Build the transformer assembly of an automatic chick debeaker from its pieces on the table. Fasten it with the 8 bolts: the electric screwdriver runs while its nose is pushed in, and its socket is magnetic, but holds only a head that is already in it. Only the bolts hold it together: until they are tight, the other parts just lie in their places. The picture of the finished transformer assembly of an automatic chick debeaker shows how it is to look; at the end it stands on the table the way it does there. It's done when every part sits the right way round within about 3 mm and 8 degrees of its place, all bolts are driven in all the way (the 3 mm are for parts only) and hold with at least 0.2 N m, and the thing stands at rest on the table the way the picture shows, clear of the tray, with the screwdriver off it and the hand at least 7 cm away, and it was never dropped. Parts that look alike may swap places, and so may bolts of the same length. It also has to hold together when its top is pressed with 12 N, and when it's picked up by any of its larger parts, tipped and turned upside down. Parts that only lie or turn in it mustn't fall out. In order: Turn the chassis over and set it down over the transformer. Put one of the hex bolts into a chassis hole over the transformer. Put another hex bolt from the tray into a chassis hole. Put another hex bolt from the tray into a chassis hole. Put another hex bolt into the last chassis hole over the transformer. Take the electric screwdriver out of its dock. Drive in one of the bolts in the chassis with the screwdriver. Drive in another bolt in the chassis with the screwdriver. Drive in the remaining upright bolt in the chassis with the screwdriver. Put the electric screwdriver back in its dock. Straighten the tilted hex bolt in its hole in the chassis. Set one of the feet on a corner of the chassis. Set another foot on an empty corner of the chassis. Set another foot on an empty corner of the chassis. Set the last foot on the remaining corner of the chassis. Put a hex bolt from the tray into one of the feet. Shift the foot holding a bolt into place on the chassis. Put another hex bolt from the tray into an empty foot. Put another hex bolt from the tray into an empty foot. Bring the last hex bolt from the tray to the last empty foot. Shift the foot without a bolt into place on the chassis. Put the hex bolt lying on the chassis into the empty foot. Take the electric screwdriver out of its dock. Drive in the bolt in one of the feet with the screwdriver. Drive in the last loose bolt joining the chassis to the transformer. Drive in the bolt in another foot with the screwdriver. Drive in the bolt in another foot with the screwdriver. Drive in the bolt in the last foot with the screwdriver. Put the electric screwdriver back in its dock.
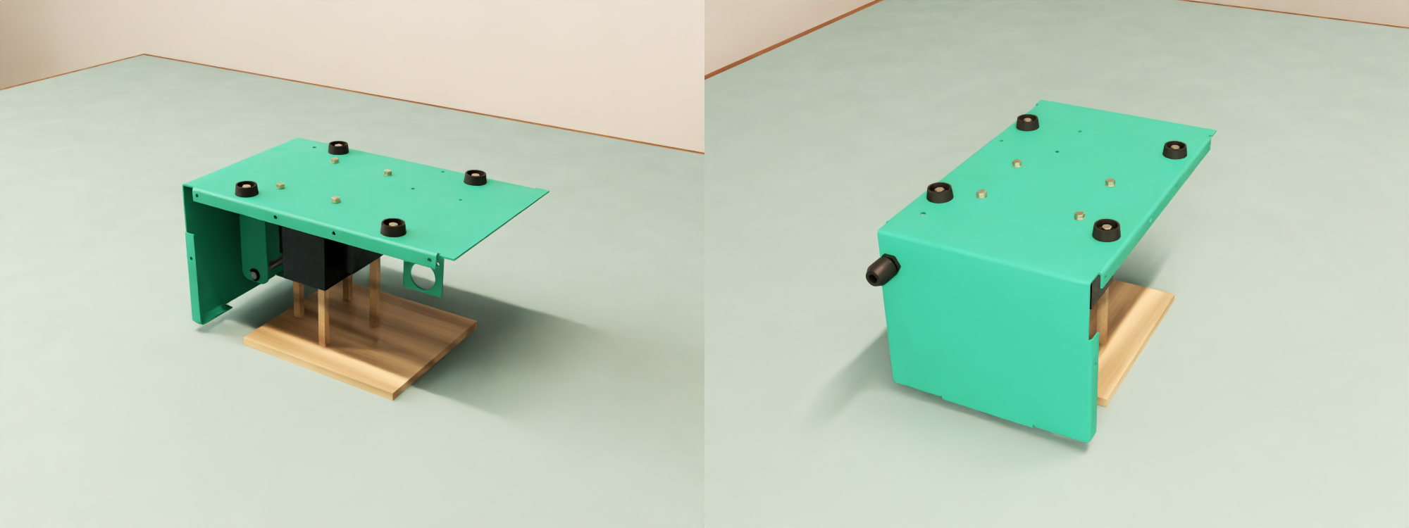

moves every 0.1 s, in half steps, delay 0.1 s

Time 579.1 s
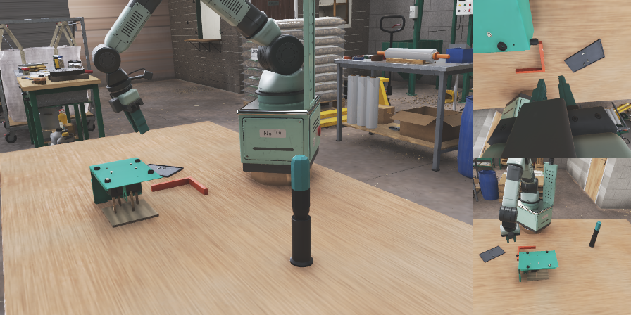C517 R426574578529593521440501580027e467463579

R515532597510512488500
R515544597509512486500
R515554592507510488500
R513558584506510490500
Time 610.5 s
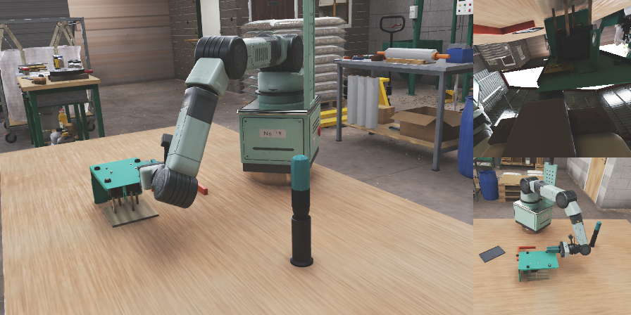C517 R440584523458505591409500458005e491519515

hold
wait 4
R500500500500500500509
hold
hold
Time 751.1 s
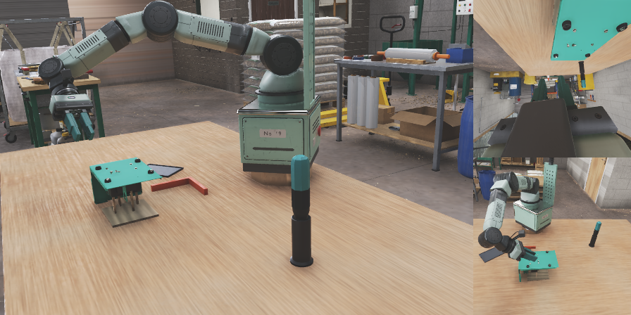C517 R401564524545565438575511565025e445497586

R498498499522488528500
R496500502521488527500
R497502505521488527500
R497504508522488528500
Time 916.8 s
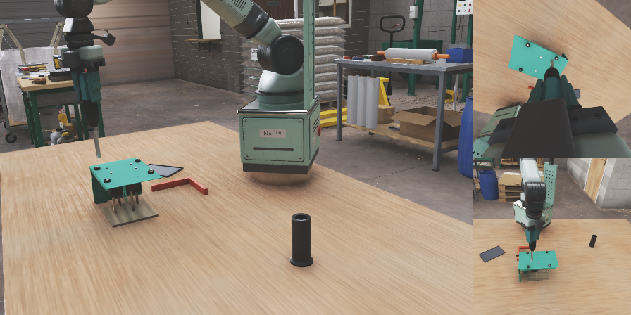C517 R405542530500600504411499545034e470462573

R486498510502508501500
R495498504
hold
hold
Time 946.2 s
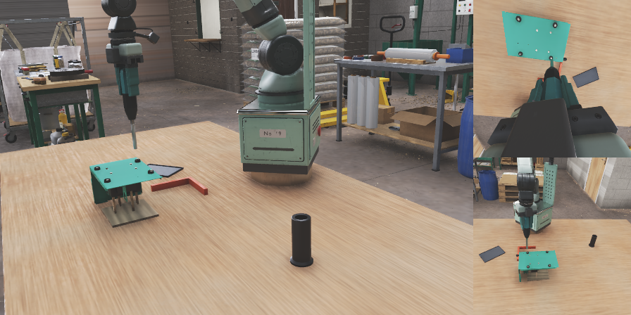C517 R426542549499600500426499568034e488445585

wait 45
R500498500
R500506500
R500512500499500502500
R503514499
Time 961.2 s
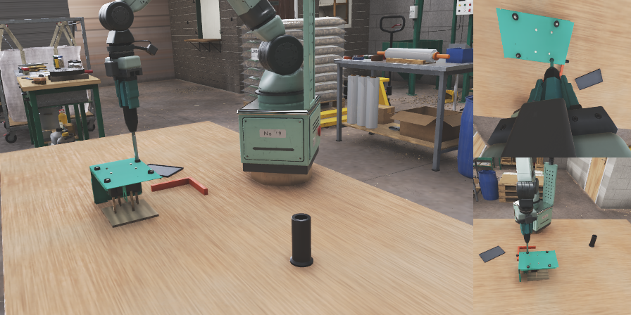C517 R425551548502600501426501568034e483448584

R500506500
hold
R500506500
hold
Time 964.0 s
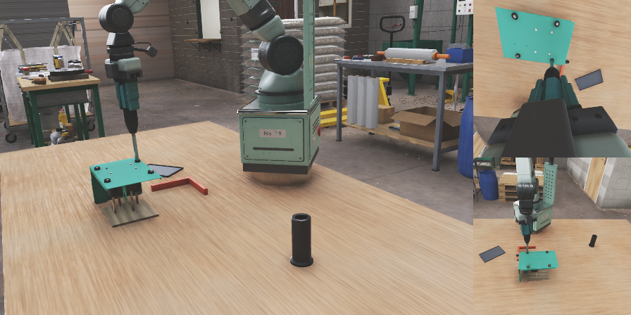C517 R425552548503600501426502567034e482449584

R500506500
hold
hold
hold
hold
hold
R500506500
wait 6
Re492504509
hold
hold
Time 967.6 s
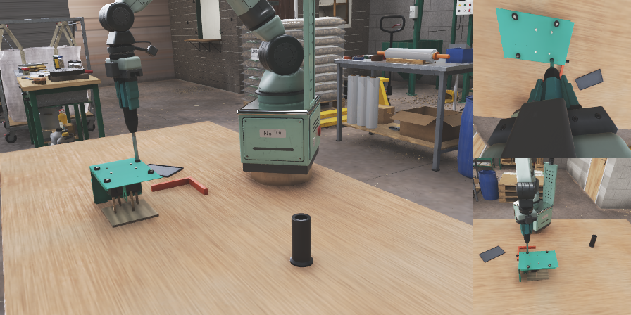C517 R426551548502600500426502568034e483448585

R512454477
R527464453
R541478431501498503500
R549490418
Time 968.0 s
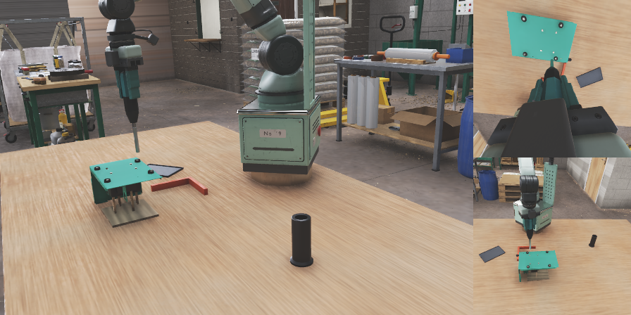C517 R429543543502600500426501568034e486446584

R548496419
R544498426499500502500
R531498446
R519498467
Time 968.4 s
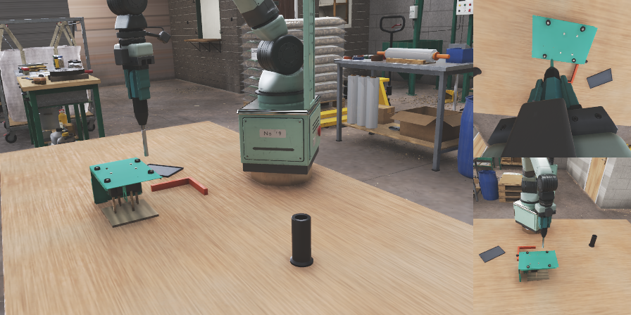C517 R439542526501600501426500567034e489446577

R510498485
R503498495
hold
R500498500500498500500
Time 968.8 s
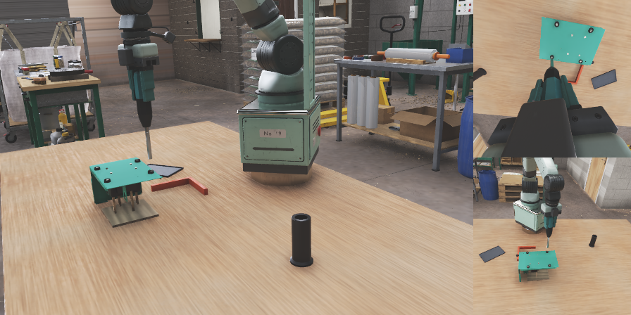C517 R441542522500600500426500567034e490446575

hold
hold
hold
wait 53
R500502500
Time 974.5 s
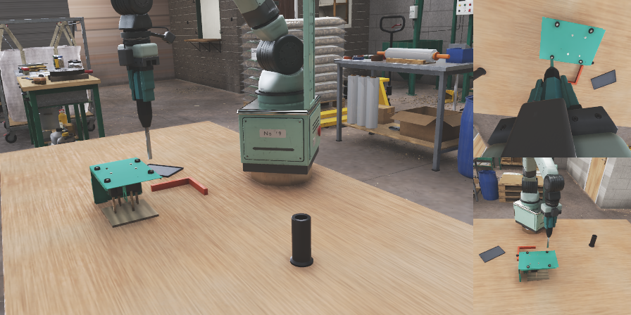C517 R441542522500600501425500566034e490446575

R498510499498500499500
R498514499
R499514502
R499514502
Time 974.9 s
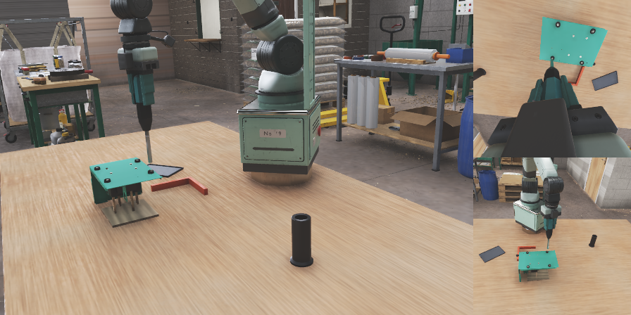C517 R441545522501600500425501566034e489447575

R499514502
R500512500
R500510500
R500506500
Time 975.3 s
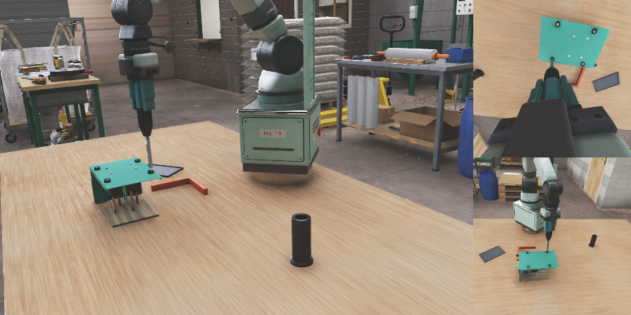C517 R441549522501600500425501566034e487448574

hold
R500498500
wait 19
R498498499501500498500
hold
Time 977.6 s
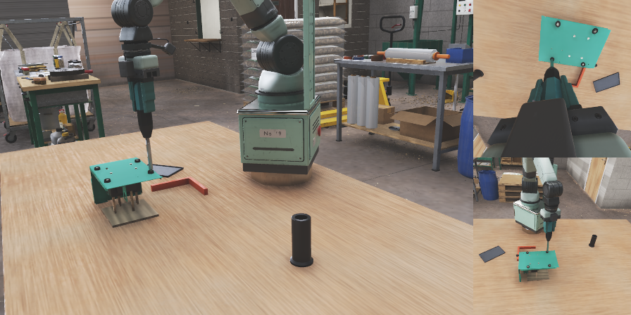C517 R441549522501600500425501566034e487448574

R498500499
R500502500
R500502500
hold
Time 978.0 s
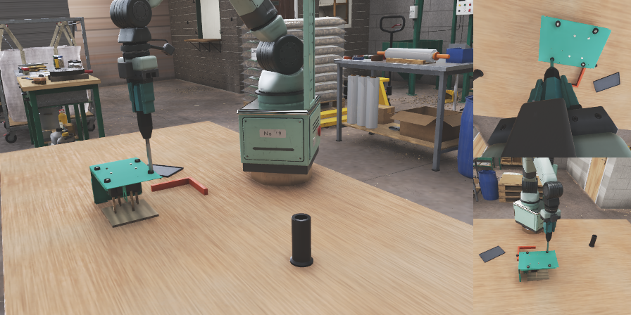C517 R441550522502600500425501566034e486449574

R500500500
hold
R500500500
hold
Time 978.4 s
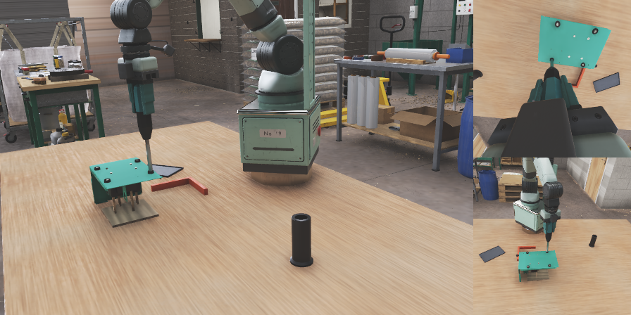C517 R441550522501600500425501566034e486449574

hold
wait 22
R500500500500500500500
hold
hold
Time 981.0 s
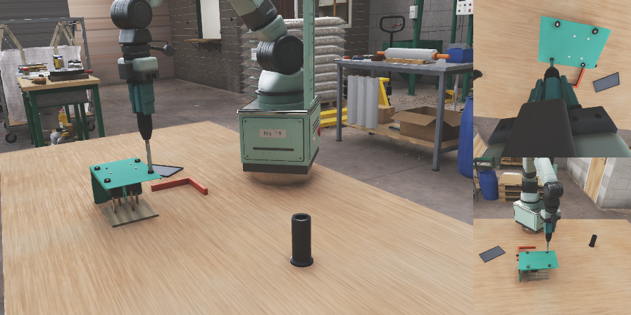C517 R441550522501600501425500566034e486449573

R500498500
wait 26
R500500500
R500502500
hold
R500504500
R500506500
hold
R500506500
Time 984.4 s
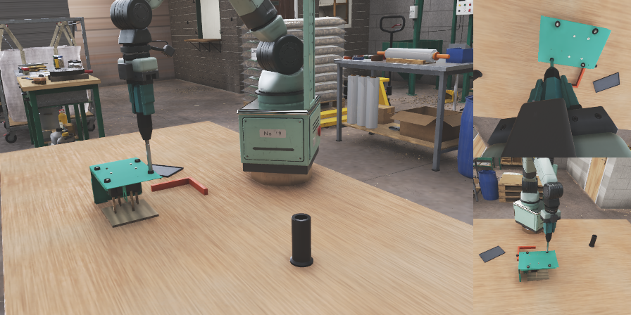C517 R441550522501600501425500566034e486449573

hold
R500506500
R500506500
hold
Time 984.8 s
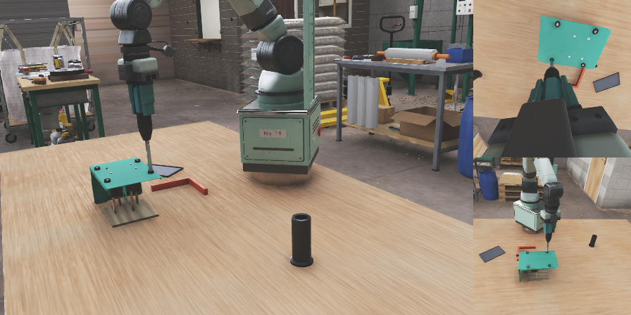C517 R441551522501600501425500566034e486449573

hold
R500506500
hold
hold
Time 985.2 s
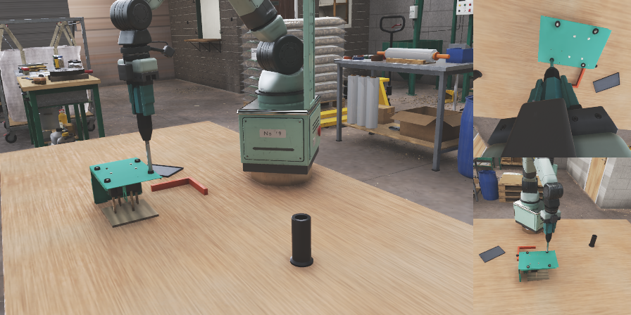C517 R441551522501600501425500566034e486449573

R500506500
hold
hold
R500506500
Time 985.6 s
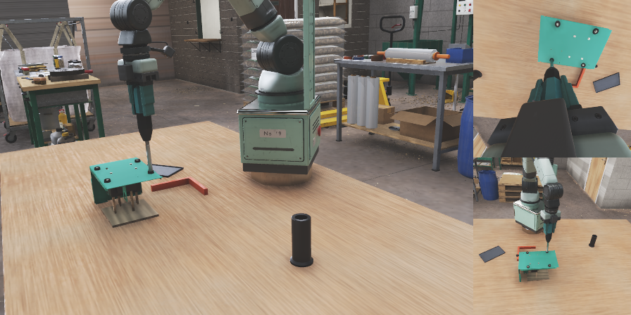C517 R441551522501600501425500566034e486449573

hold
R500506500
hold
R500506500
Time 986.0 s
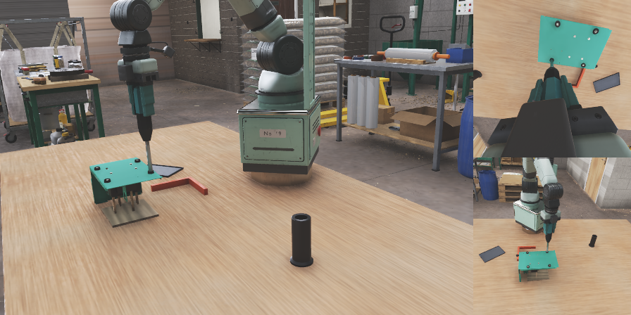C517 R441551522501600501425500566034e486449573

hold
R500506500
hold
R500506500
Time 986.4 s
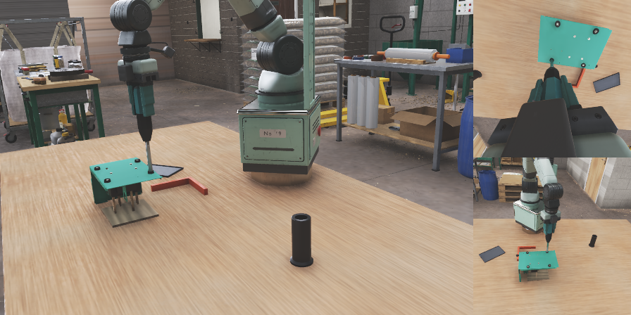C517 R441551522501600501425500566034e486449573

hold
hold
R502506501
hold
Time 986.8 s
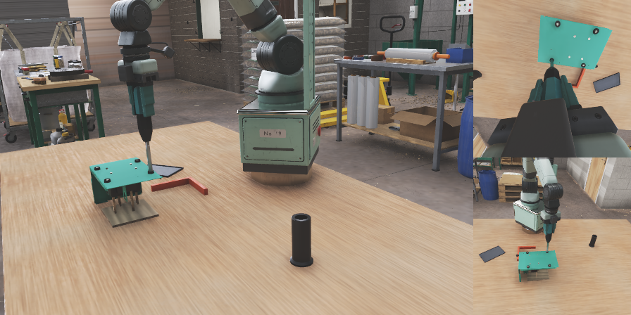C517 R441551522501600501425500566034e486449573

R500506500
hold
R500506500
hold
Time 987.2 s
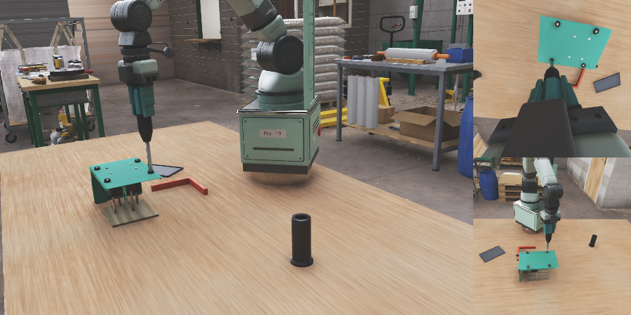C517 R441552522501600501425500566034e486449573

hold
R500506500
hold
hold
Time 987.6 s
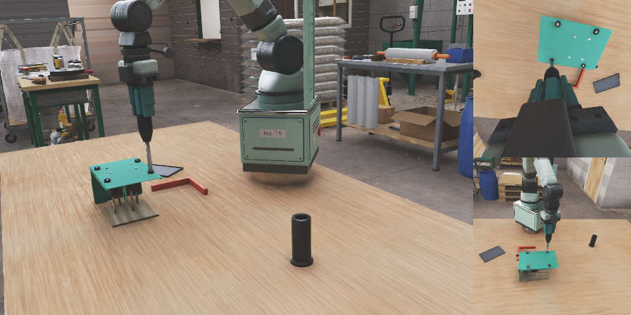C517 R441552522501600501425500566034e486449573

hold
R500508500
hold
hold
hold
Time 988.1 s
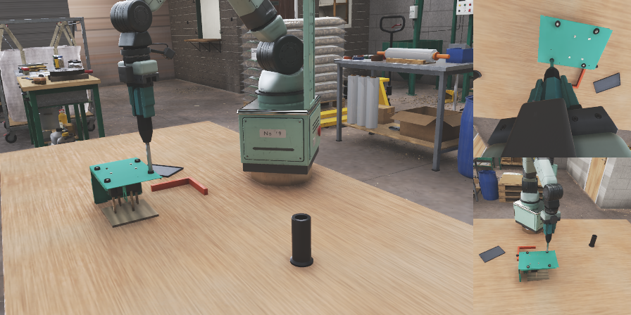C517 R441552522501600501425500566034e485449573

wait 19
R500502500
R500494500
R500484500
R500470500
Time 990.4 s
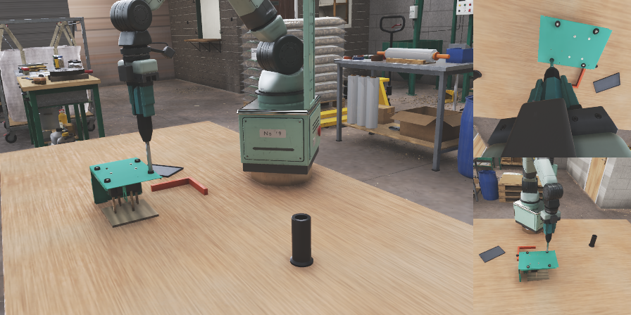C517 R441551522501600501425500566034e486449573

R509454494500496500500
R520450484500490500500
R537462471500480500500
R557482455500470500500
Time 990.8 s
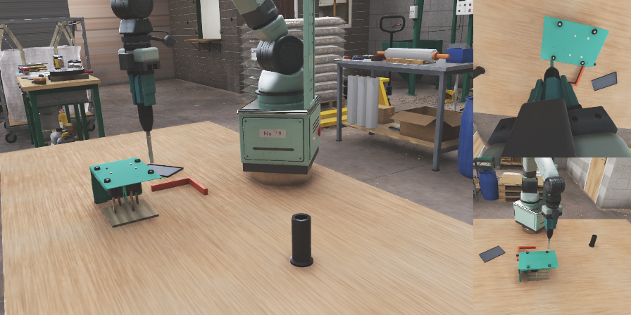C517 R444542519501600501422500562034e491446574

R570500449500466500500
R571508448500464500500
R568508448500464500500
R572508446498464499500
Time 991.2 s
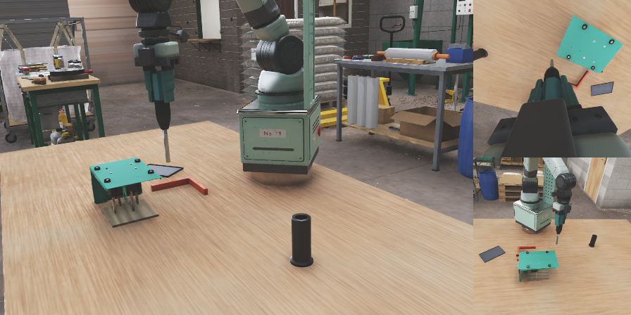C517 R458543509501600501408500540034e494446570

R572508446498464499500
R571506448500464500500
R571504448500464500500
R571502448500464500500
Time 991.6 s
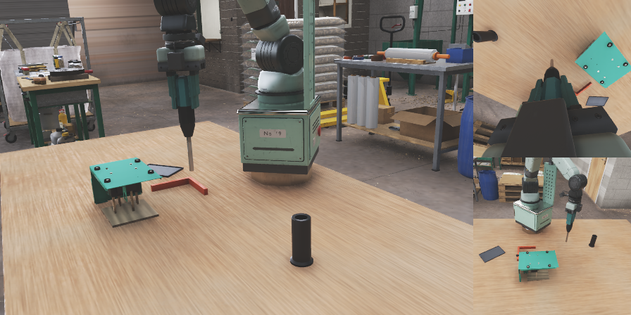C517 R472544498501600501401500517034e495447566

R572502446500462500500
R572500446498464499500
R569500447498464499500
R568498448500464500500
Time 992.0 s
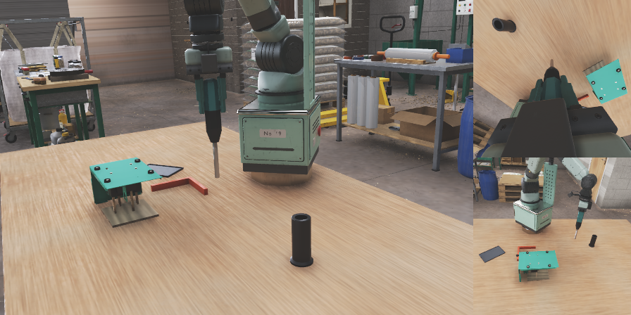C517 R487545487500600501401501489034e497449558

R571496448499464502500
R572494446498464499500
R570494449500464500500
R571494448500464500500
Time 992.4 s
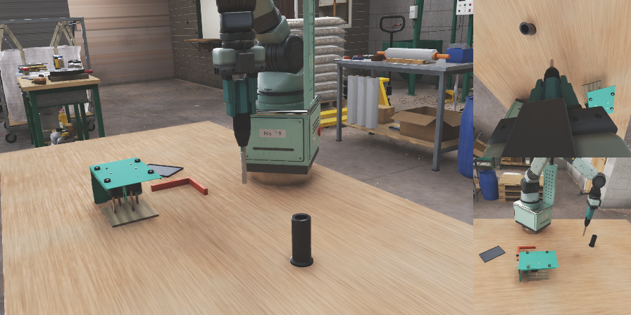C517 R503545475500600501408500462034e499453549

R571492448498466499500
R568492448498466499500
R568500448498464499500
R563514452500468500500
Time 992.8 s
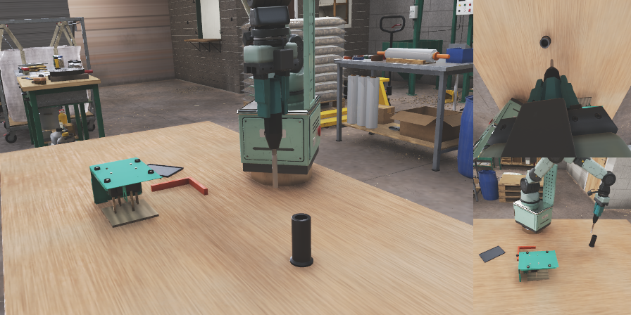C517 R520544462500600500423500436034e505461537

R547528466500476500500
R522540483
R505540496498496499500
R501532498
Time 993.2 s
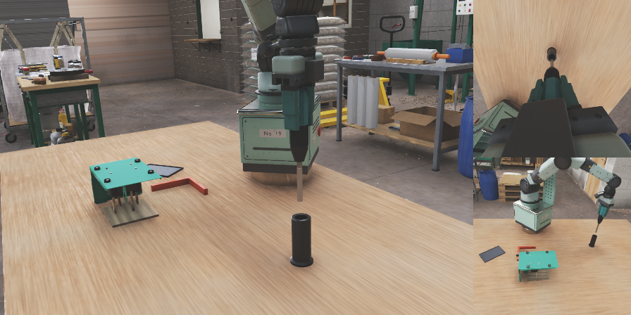C517 R528550456500600500433501426034e507467531

R500518500500500500500
hold
hold
hold
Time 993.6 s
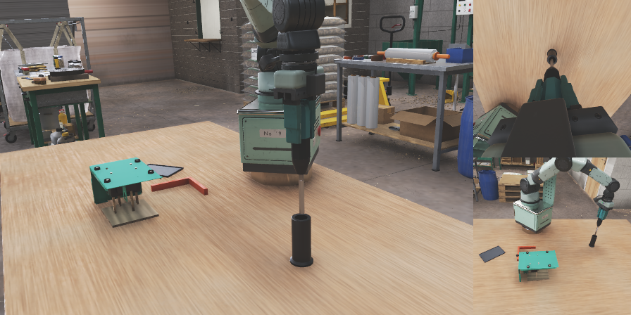C517 R529555456501600500434500425034e507468529

hold
Re509496501
hold
hold
hold
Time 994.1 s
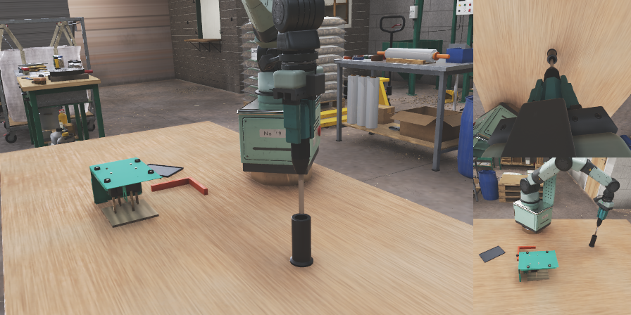C517 R528555456501600500434501425034e508468530

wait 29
R500500500
R498508499
R498520499499500502500
R500538500
R500552500502500501500
